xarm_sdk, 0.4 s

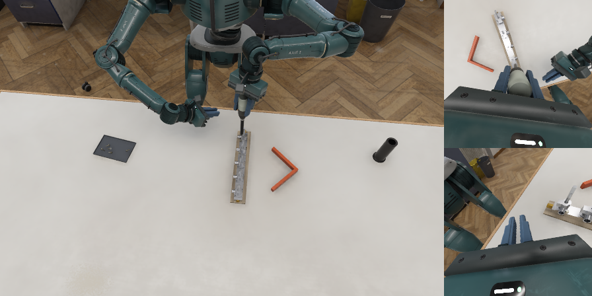R 353 21 91, -52 67 -53, 79 61 0, 9. L 467 134 266, 22 -13 -97, -50 -87 0, 32. Base. Camera 1078 169 1035, -51 -9 -86, -12 99 -3
right.set_servo_cartesian([353.2, 21.1, 90.6, 179.8, -58.0, 127.7])
right.set_gripper_position(72)
left.set_servo_cartesian([467.0, 134.1, 265.8, 179.8, -14.8, -30.0])
left.set_gripper_position(247)
base.move(0.0, 0.0, 0.0)

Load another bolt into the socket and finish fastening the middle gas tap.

right.set_servo_cartesian([363.8, -10.7, 85.3, 179.8, -50.9, 144.0])
right.set_gripper_position(74)
left.set_servo_cartesian([526.8, 152.7, 239.4, 180.1, -15.1, -20.2])
left.set_gripper_position(0)
